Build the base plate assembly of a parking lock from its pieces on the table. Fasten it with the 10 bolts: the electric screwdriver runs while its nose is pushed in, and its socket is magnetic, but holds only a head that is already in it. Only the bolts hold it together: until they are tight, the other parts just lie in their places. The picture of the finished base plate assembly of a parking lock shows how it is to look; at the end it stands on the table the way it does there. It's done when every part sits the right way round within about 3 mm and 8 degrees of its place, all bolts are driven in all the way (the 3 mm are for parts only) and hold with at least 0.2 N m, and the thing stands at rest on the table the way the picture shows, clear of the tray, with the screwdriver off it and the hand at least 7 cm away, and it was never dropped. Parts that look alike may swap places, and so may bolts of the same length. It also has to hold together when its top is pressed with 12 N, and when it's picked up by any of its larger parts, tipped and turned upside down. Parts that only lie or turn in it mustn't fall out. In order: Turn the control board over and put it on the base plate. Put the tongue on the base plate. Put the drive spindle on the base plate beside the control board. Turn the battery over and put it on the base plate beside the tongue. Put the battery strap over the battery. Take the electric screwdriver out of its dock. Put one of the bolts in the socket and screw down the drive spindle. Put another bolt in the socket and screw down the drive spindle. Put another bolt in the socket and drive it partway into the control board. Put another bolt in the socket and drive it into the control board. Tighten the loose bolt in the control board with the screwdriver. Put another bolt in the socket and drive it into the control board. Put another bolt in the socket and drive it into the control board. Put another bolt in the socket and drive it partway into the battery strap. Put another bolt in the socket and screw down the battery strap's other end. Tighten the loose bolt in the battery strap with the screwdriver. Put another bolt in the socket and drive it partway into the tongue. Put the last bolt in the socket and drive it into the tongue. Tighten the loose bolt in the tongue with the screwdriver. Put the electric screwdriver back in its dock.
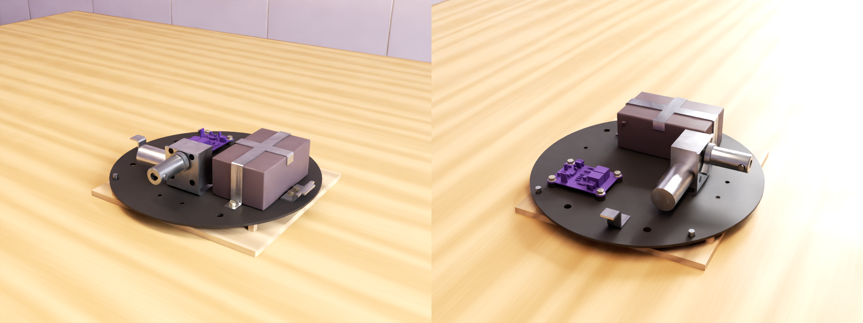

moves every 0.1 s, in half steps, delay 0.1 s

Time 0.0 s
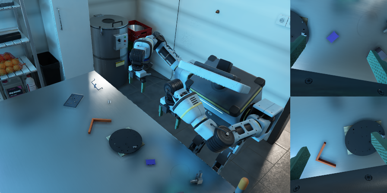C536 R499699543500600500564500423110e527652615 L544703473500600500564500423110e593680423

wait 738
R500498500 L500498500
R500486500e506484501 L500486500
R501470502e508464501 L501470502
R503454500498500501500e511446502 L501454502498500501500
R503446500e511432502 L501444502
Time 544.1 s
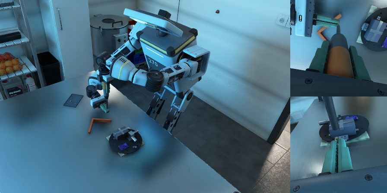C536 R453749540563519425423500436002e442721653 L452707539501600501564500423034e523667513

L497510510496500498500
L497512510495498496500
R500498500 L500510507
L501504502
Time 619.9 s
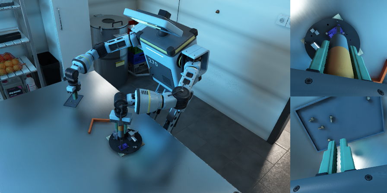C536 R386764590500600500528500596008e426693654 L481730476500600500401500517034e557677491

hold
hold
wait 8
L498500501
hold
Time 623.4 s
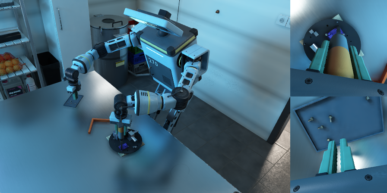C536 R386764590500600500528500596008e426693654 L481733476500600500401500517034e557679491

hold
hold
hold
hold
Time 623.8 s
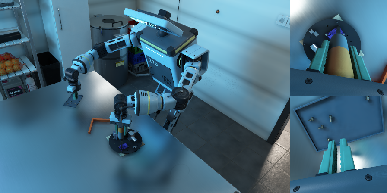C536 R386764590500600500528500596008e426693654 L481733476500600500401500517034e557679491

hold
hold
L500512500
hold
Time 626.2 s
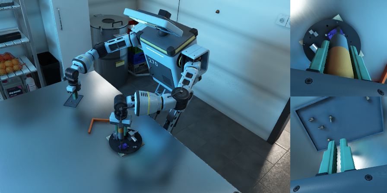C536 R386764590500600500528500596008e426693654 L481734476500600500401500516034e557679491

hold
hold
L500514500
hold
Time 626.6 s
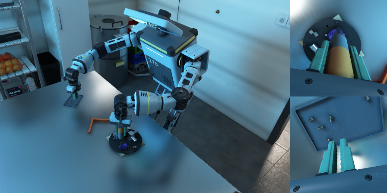C536 R386764590500600500528500596008e426693654 L481734476500600500401500517034e556679491

hold
hold
hold
Le485622536
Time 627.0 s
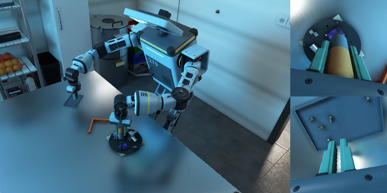C536 R386764590500600500528500596008e426693654 L481734476500600500401500517034e556679491

hold
hold
L505516494
L503514498
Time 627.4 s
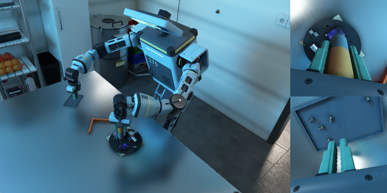C536 R386764590500600500528500596008e426693654 L481734476501600499401501517034e554692496

L500512500
L500506500
L500500500
L500496500
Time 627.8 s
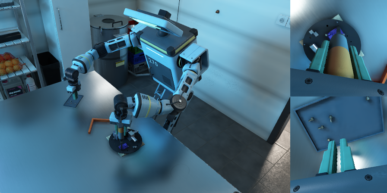C536 R386764590500600500528500596008e426693654 L481733476500600500401500517034e554693496

L501494502
L500498500
L500498500
hold
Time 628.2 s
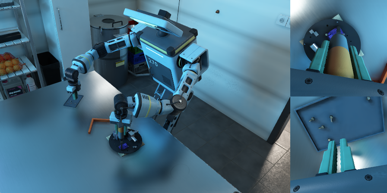C536 R386764590500600500528500596008e426693654 L481733476500600500401500517034e554693496

hold
hold
hold
hold
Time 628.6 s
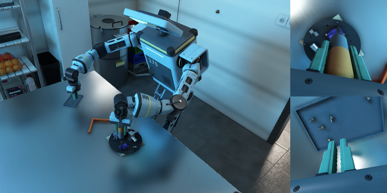C536 R386764590500600500528500596008e426693654 L481733476500600500401500517034e554693496

hold
L500500500
L500504500
L500510500
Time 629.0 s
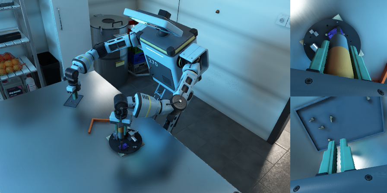C536 R386764590500600500528500596008e426693654 L481733476500600500401500517034e554693496

L500516500
hold
hold
L500510500
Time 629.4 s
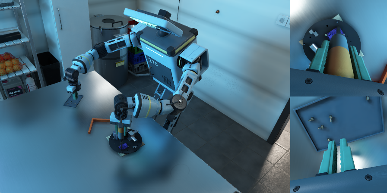C536 R386764590500600500528500596008e426693654 L481734476500600500401500516034e554693496

L500512500
hold
L500512500
hold
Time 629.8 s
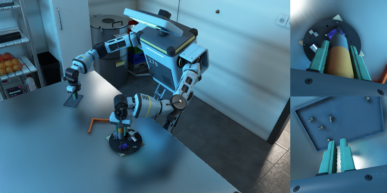C536 R386764590500600500528500596008e426693654 L481734476500600500401500517034e554693496

hold
hold
L500514500
hold
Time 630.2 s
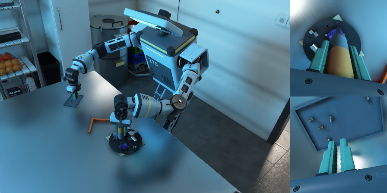C536 R386764590500600500528500596008e426693654 L481734476500600500401500517034e554693496

L500512500
hold
hold
hold
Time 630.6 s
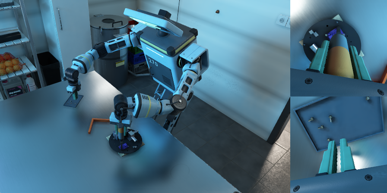C536 R386764590500600500528500596008e426693654 L481734476500600500401500517034e554693496

hold
hold
hold
L500514500
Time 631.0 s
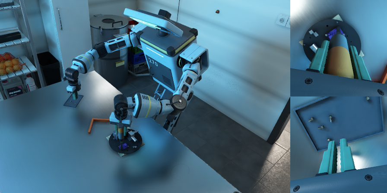C536 R386764590500600500528500596008e426693654 L481734476500600500401500517034e554693496

hold
hold
hold
hold
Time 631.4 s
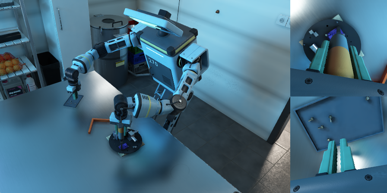C536 R386764590500600500528500596008e426693654 L481734476500600500401500517034e554693496

hold
hold
Le495530514
hold
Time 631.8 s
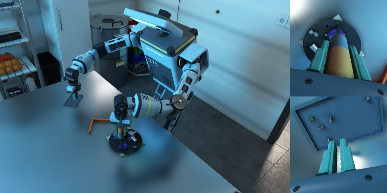C536 R386764590500600500528500596008e426693654 L481734476500600500401500517034e554693496

hold
L500512500
hold
hold
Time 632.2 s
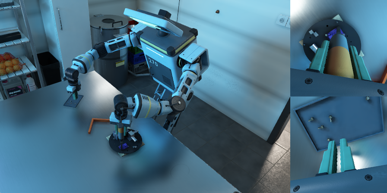C536 R386764590500600500528500596008e426693654 L481734476500600500401500517034e553696498

hold
hold
hold
hold
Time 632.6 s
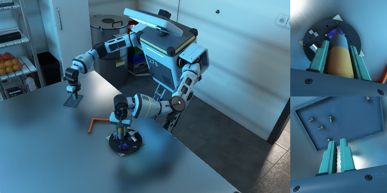C536 R386764590500600500528500596008e426693654 L481734476500600499401500517034e553696498

hold
hold
hold
hold
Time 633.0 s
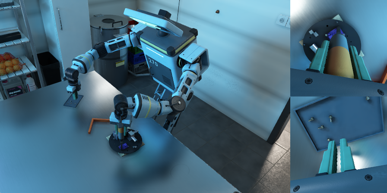C536 R386764590500600500528500596008e426693654 L481734476500600499401500517034e553696498

hold
hold
hold
hold
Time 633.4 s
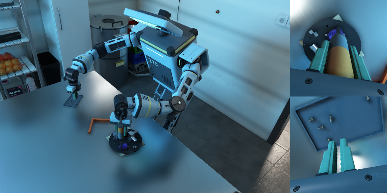C536 R386764590500600500528500596008e426693654 L481734476500600499401500517034e553696498

hold
hold
hold
hold
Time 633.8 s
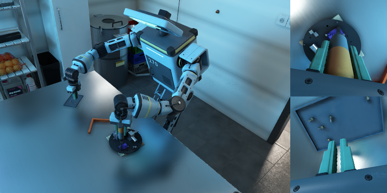C536 R386764590500600500528500596008e426693654 L481734476500600499401500517034e553696498

hold
hold
hold
hold
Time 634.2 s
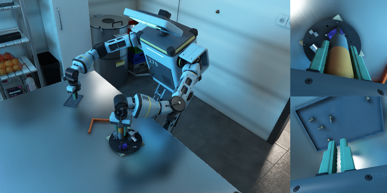C536 R386764590500600500528500596008e426693654 L481734476500600499401500517034e553696498

hold
hold
hold
hold
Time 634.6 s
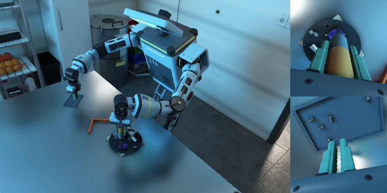C536 R386764590500600500528500596008e426693654 L481734476500600499401500517034e553696498

hold
hold
hold
hold
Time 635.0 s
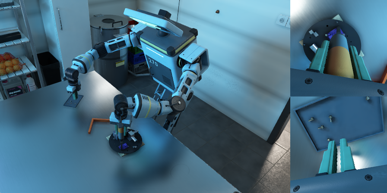C536 R386764590500600500528500596008e426693654 L481734476500600499401500517034e553696498

hold
hold
hold
hold
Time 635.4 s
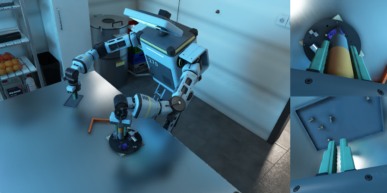C536 R386764590500600500528500596008e426693654 L481734476500600499401500517034e553696498

hold
hold
hold
hold
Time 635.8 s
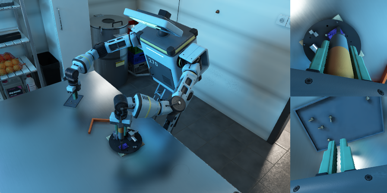C536 R386764590500600500528500596008e426693654 L481734476500600499401500517034e553696498

hold
hold
hold
hold
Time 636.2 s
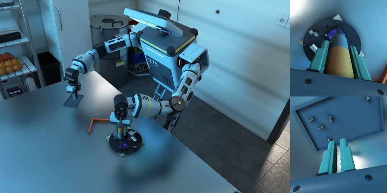C536 R386764590500600500528500596008e426693654 L481734476500600499401500517034e553696498

hold
hold
hold
hold
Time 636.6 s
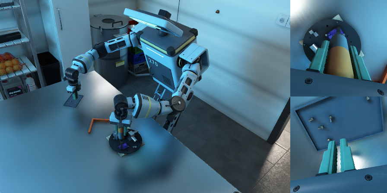C536 R386764590500600500528500596008e426693654 L481734476500600499401500517034e553696498

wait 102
R497500500
R490502500
R483502500500502500500
R476502501500504500500
R473500500500504500500
